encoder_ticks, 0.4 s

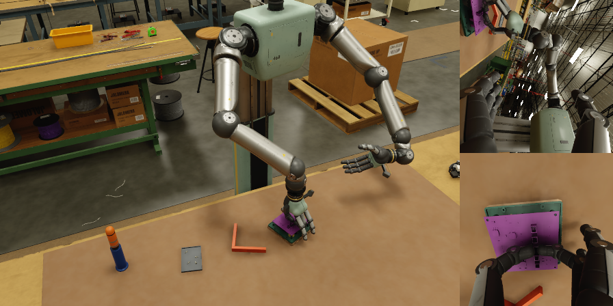R joints 56 38 -89 74 -61 -18 114, 508 -249 44, -1 4 -100, 99 13 -1, 3, tips 0 -12 129, 23 78 145, 0 9 130, -23 78 145. L joints 54 21 -96 39 -13 95 -121, 518 42 249, -34 -92 17, 37 4 93, 120, tips 0 70 145, 23 -68 147, 0 -68 147, -23 -68 147. Torso joints 895. Base. Camera 1294 -1003 1190, -69 42 -59, 55 84 -5
2685,2476,1034,2891,1350,1845,3346,3,0,-12,129,23,78,145,0,9,130,-23,78,145,2658,2292,952,2497,1905,3123,667,120,0,70,145,23,-68,147,0,-68,147,-23,-68,147,895,0,0,2048

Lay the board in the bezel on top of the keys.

2678,2463,1029,2871,1358,1841,3337,0,0,-8,127,23,78,145,0,2,127,-23,77,145,2658,2293,952,2497,1905,3123,667,120,0,70,145,23,-68,147,0,-68,147,-23,-68,147,895,0,0,2048
